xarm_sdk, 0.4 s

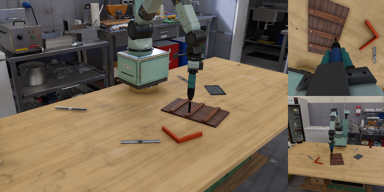R 445 -82 181, -2 -1 -100, 64 -77 0, 36. Camera 1220 -1065 647, -69 60 -40, 66 75 0
arm.set_servo_cartesian([445.2, -82.0, 180.6, -179.9, 1.2, 39.8])
arm.set_gripper_position(324)

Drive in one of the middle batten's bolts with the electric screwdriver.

arm.set_servo_cartesian([445.4, -83.5, 178.5, -179.4, 1.3, 39.8])
arm.set_gripper_position(236)
